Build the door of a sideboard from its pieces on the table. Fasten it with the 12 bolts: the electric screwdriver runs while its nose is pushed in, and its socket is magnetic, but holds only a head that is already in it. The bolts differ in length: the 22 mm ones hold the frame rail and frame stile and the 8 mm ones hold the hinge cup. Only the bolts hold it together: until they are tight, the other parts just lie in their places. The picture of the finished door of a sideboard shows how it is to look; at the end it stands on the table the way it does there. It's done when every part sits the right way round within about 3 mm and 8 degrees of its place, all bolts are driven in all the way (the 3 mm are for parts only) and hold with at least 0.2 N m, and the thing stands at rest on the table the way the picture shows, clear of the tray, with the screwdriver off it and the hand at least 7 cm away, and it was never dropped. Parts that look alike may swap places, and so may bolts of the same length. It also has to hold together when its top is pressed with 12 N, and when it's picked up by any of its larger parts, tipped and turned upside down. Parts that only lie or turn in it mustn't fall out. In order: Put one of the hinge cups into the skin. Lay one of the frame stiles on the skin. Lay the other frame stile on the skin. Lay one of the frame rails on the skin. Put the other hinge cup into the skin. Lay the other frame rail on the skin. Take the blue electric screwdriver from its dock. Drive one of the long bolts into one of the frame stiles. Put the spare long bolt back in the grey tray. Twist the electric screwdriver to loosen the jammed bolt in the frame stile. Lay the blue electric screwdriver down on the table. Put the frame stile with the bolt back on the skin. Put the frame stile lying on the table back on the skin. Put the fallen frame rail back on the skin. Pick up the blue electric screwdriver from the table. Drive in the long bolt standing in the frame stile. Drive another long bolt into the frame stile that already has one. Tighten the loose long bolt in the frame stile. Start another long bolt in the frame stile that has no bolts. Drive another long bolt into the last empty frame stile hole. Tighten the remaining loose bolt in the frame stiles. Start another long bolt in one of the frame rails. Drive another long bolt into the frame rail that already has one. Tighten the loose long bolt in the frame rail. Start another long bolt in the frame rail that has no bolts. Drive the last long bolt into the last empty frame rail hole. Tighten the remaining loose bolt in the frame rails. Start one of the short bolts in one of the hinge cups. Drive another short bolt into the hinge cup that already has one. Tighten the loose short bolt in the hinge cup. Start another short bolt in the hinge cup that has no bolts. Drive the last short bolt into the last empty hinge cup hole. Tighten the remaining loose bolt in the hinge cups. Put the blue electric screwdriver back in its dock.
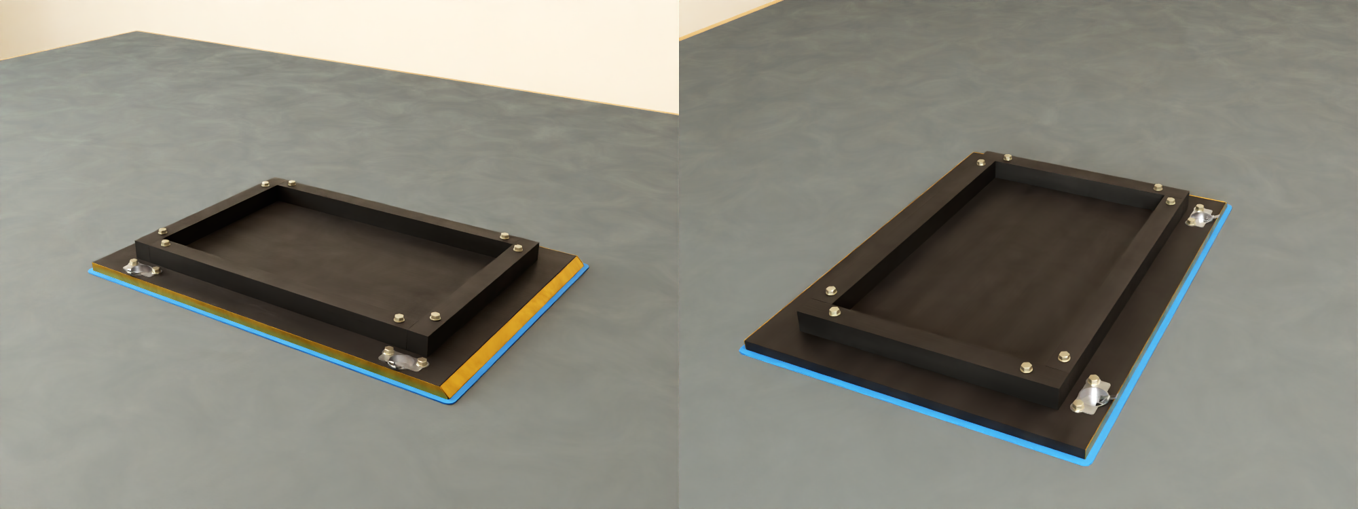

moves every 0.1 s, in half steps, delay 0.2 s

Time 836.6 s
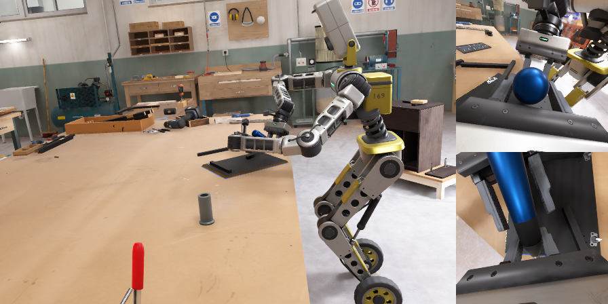C515 R539613681457582463434499575035e566550772 L536602679561523576577506436070e570590612

L496498495
L490496488
R500498500500500500500 L483494478
L477494470e485482495
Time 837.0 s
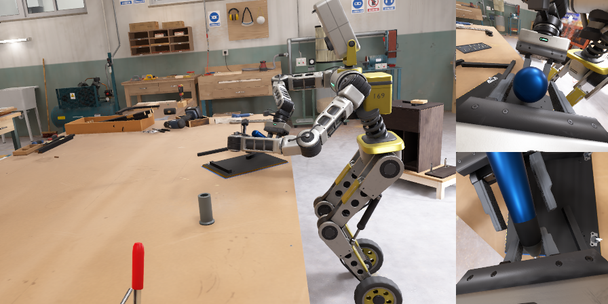C515 R539613681457582463434499575035e566550772 L535602678561522576577506437070e570590612

Re500492500 L471492464
L470490462
L473490465e479468503
L475494471
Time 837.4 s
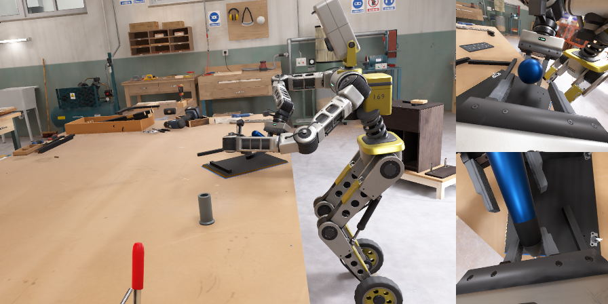C515 R538613681457582463434499575035e566550771 L530600671561522576577506437070e567586612

L482494479
L491496489
hold
L499500498
